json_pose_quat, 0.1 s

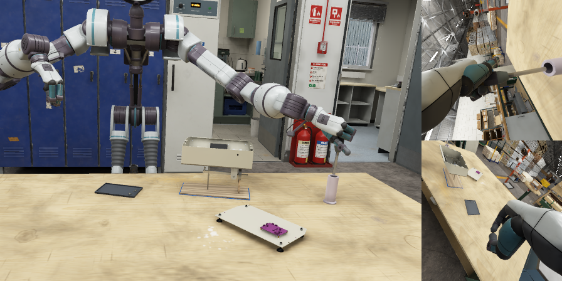R 603 -300 275, -1 0 -100, 87 50 0, 0, tips 24 46 133, 27 70 135, 9 55 93. L 908 796 243, -2 91 -40, -99 -7 -13, 0, tips 85 -118 98, 31 -41 85, 7 -45 74. Base. Camera 2123 27 532, -95 19 -24, 18 98 6
{"right": {"position": [0.603, -0.300, 0.275], "rotation": [0.003, -0.500, -0.866, 0.000], "gripper": 0.000, "thumb": [0.024, 0.046, 0.133], "index": [0.027, 0.070, 0.135], "middle": [0.009, 0.055, 0.093]}, "left": {"position": [0.908, 0.796, 0.243], "rotation": [0.410, -0.638, 0.543, 0.361], "gripper": 0.000, "thumb": [0.085, -0.118, 0.098], "index": [0.031, -0.041, 0.085], "middle": [0.007, -0.045, 0.074]}, "base": [0.000, 0.000, 0.000]}

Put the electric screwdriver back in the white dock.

{"right": {"thumb": [0.024, 0.047, 0.133], "middle": [0.009, 0.054, 0.093]}, "left": {"position": [0.907, 0.796, 0.210], "rotation": [0.409, -0.638, 0.544, 0.360], "thumb": [0.083, -0.117, 0.099], "index": [0.032, -0.042, 0.079], "middle": [0.007, -0.050, 0.069]}}
